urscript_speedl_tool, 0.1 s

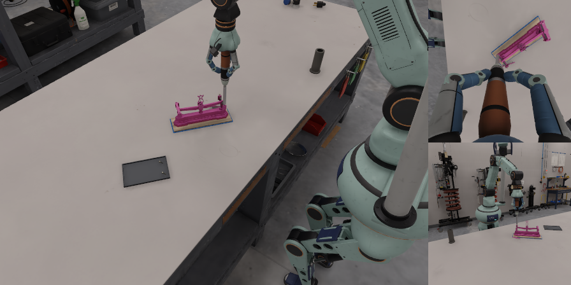R 29 607 907, -1 100 0, -62 -1 79, 23, tips 0 -25 144, 14 8 142, -15 7 142. Base. Camera 836, 0 73 69, 100 1 0

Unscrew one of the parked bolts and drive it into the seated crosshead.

speedl(in_tool([0.007, -0.001, 0.004, 0.01, 0.03, -1.72]), a=5)
rq_move(242)
set_thumb([0.000, 0.000, 0.000])
set_index([0.000, 0.000, 0.000])
set_middle([0.000, 0.000, 0.000])
set_base([0.000, 0.000, 0.00])
